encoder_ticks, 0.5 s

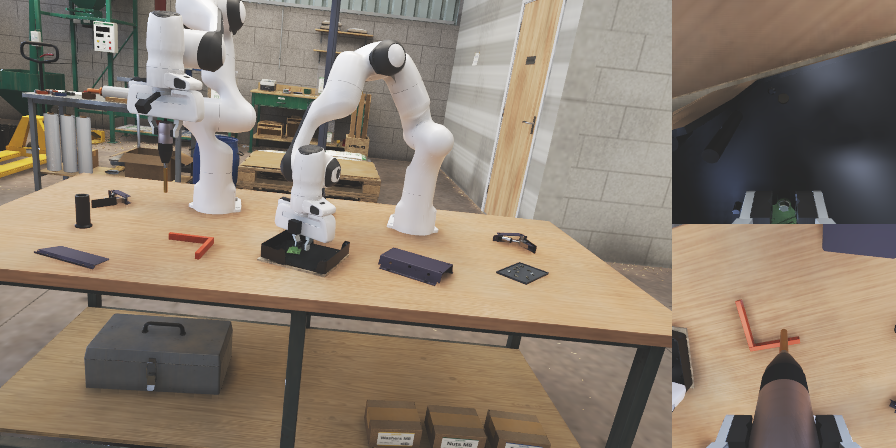R joints 18 -20 -21 139 -8 60 16, 499 -390 329, 0 0 -100, -24 -97 0, 37. L joints 75 33 -25 129 33 24 -13, 417 -18 29, 0 1 -100, 59 81 0, 14. Camera 1781 46 527, -95 2 -30, -1 99 10
2252,1825,1813,3626,1959,2730,2232,37,2902,2419,1768,3521,2422,2323,1906,14

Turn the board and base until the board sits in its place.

2252,1824,1814,3625,1959,2732,2232,27,2857,2407,1807,3526,2375,2311,1754,11
